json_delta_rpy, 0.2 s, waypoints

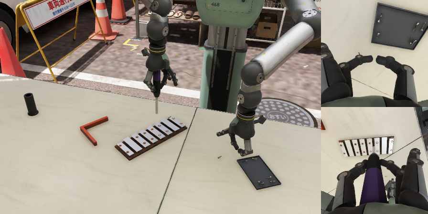R 521 -210 219, -1 0 -100, -84 55 0, 21, tips 0 -22 144, 23 87 142, 0 18 145, -23 78 145. L 629 132 65, 1 -1 -100, 79 61 1, 5, tips 0 12 129, 23 -102 129, 0 -11 131, -23 -101 130. Base. Camera 1503 81 808, -80 -23 -56, -28 96 1

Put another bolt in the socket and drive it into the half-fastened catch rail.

{"right": {"position": {"x": 0.0, "y": 0.3, "z": 1.0}, "grip": 0.05, "thumb": {"thumb_x": 0.0, "thumb_y": 23.8, "thumb_z": -10.9}, "index": {"index_x": 0.0, "index_y": 1.9, "index_z": -1.6}, "middle": {"middle_x": 0.0, "middle_y": -34.1, "middle_z": -19.0}, "ring": {"ring_x": 0.0, "ring_y": -0.1, "ring_z": 0.1}}, "left": {"position": {"x": -5.0, "y": -8.8, "z": 1.2}, "rotation": {"roll": 0.7, "pitch": -0.1, "yaw": -26.3}, "thumb": {"thumb_x": 0.0, "thumb_y": 0.0, "thumb_z": 0.6}, "index": {"index_x": 0.0, "index_y": 0.6, "index_z": -0.1}, "middle": {"middle_x": 0.0, "middle_y": 0.3, "middle_z": 0.0}, "ring": {"ring_x": 0.0, "ring_y": -1.1, "ring_z": -0.9}}, "base": {"forward": -0.1, "left": -0.1, "turn_left": 0.0}}
